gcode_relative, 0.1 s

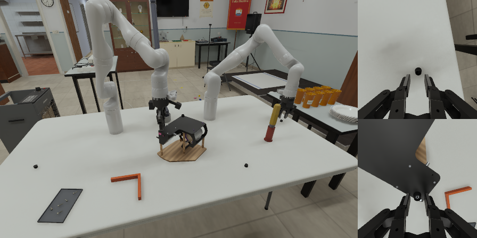R 385 -71 958, 3 0 -100, 95 -32 3, 30. L 248 795 813, 0 0 -100, 35 94 0, 30. Camera 1146 -181 1410, -85 22 -49, 25 97 -1

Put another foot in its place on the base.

T2 G91 G1 X-0.5 Y0.3 Z-3.8
